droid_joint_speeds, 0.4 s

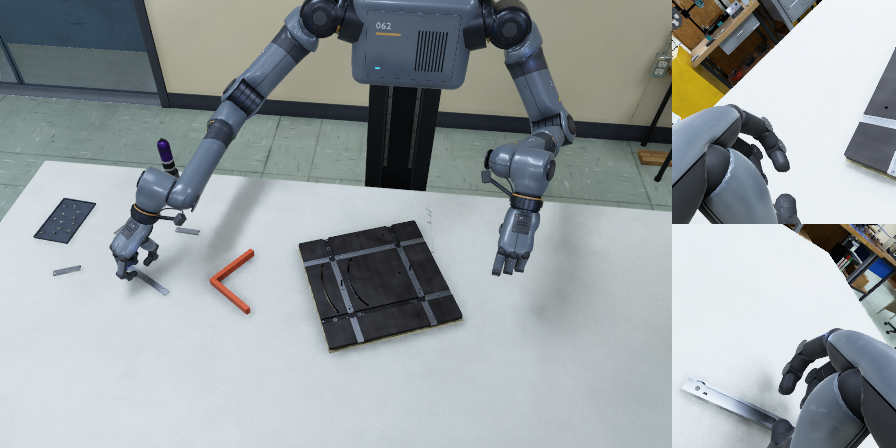R joints 15 44 -4 68 22 -55 39, 590 -594 30, 0 0 -100, 78 -63 0, 12, tips 17 27 107, 26 66 109, 6 44 75, -13 40 67. L joints 12 35 -17 117 25 -79 24, 568 231 141, 1 0 -100, -99 15 -1, 10, tips 17 -28 108, 26 -65 109, 6 -44 75, -13 -40 67. Torso joints 655. Base. Camera 1376 -25 1087, -68 -9 -73, -12 99 0

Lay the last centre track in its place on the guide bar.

[0.01, -0.03, -0.02, -0.05, -0.02, 0.05, 0.01, 0.88, 0.000, 0.000, 0.000, 0.000, 0.000, 0.000, 0.000, 0.000, 0.000, 0.000, 0.000, 0.000, 0.00, 0.00, 0.00, 0.00, 0.00, 0.00, 0.00, 0.90, 0.000, 0.000, 0.000, 0.000, 0.000, 0.000, 0.000, 0.000, 0.000, 0.000, 0.000, 0.000, 0.000, 0.000, 0.000, 0.000]
